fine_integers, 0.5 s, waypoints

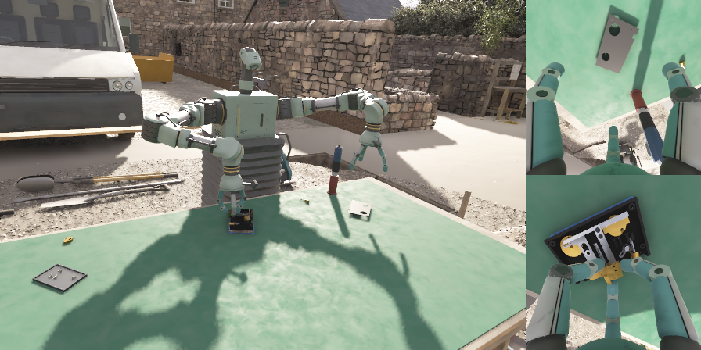R 466 -263 51, 11 1 -99, 19 -98 1, 29, tips 0 -23 145, 18 9 145, -21 11 145. L 540 329 199, -1 0 -100, 0 -100 0, 142, tips 0 82 147, 71 -41 147, -71 -41 147. Base. Camera 1523 -788 650, -80 49 -35, 50 86 7
46645,-26259,5140,-31194,-3005,-1773,2852,0,-2332,14545,1754,902,14493,-2109,1090,14504,53961,32875,19927,-31413,-39,91,14210,0,8201,14657,7110,-4103,14653,-7109,-4103,14653,0,0,0

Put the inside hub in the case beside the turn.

46681,-26337,5011,-31185,-2979,-1794,1404,-100,-695,13755,764,86,13987,-398,-279,13514,53963,32883,19929,-31406,-42,83,14210,0,8202,14656,7110,-4104,14653,-7109,-4103,14653,1,0,1
